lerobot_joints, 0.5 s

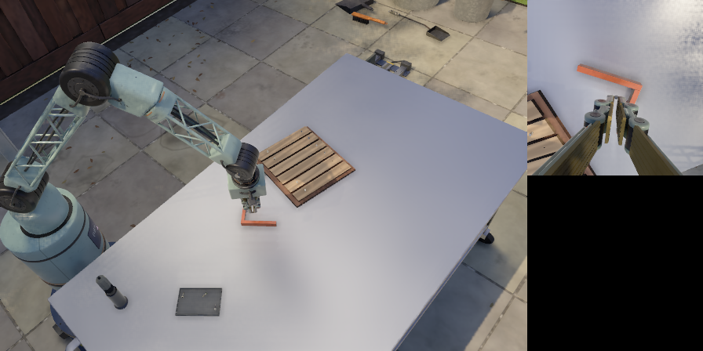R joints 24 40 100 16 44 69, 757 -255 77, 2 19 -98, -97 25 2, 6. Torso joints 10. Base. Camera 623 -1182 1404, 13 61 -78, 94 -33 -10
{"j1.pos": 24.1, "j2.pos": 40.3, "j3.pos": 100.4, "j4.pos": 15.8, "j5.pos": 43.7, "j6.pos": 68.6, "grip.pos": 3, "t1.pos": 10.1, "forward.pos": 0.0, "left.pos": 0.0, "turn_left.pos": 0.0}

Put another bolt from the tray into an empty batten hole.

{"j1.pos": 10.3, "j2.pos": 44.2, "j3.pos": 90.5, "j4.pos": -7.1, "j5.pos": 46.3, "j6.pos": 99.8, "grip.pos": 0, "t1.pos": 10.1, "forward.pos": 0.1, "left.pos": 0.0, "turn_left.pos": 0.0}
